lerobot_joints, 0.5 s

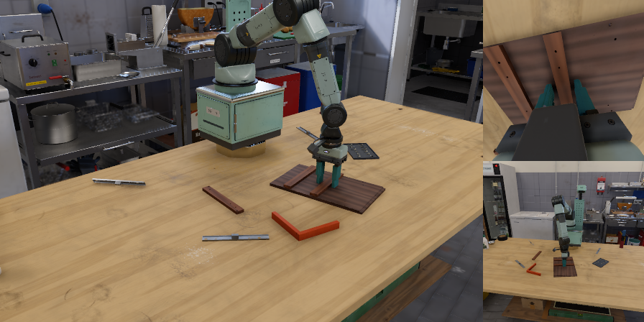R joints 11 57 16 111 -48 19 -58, 430 -14 25, 0 0 -100, 97 22 0, 42. Camera 1220 -1065 647, -69 60 -40, 66 75 0
{"j1.pos": 11.1, "j2.pos": 57.2, "j3.pos": 16.2, "j4.pos": 111.5, "j5.pos": -48.1, "j6.pos": 18.6, "j7.pos": -58.3, "grip.pos": 44}

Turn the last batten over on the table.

{"j1.pos": 23.7, "j2.pos": 49.0, "j3.pos": 19.0, "j4.pos": 119.5, "j5.pos": -43.2, "j6.pos": 13.7, "j7.pos": -57.9, "grip.pos": 42}
